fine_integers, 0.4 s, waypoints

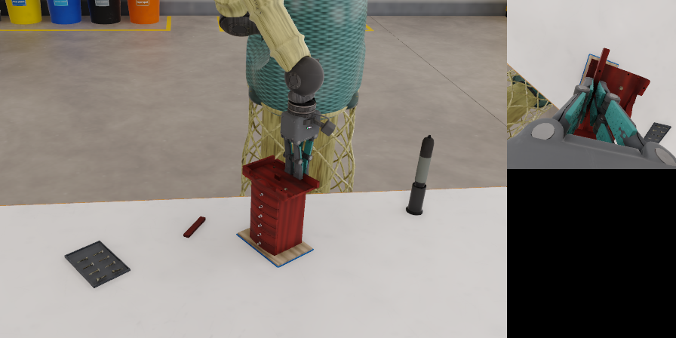R 668 -36 222, 0 0 -100, 70 -72 0, 7. Base. Camera 1823 -93 854, -87 -4 -49, -6 100 3
66812,-3581,22187,29096,11779,29,744,0,0,0

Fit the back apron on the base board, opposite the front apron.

66612,-3593,22587,27093,15870,50,0,-14,-1,0
